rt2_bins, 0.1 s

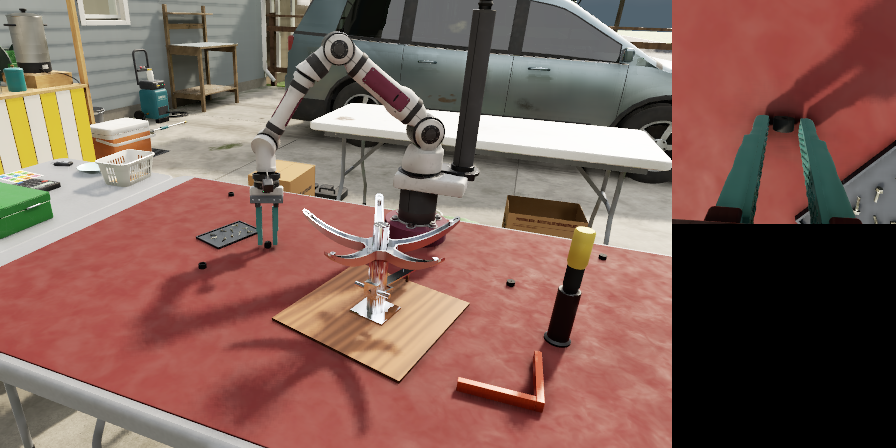R 239 -331 20, 18 9 -98, 44 -90 0, 26. Camera 1217 218 557, -86 -32 -40, -36 93 3

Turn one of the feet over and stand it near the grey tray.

0 127 127 127 134 115 128 173
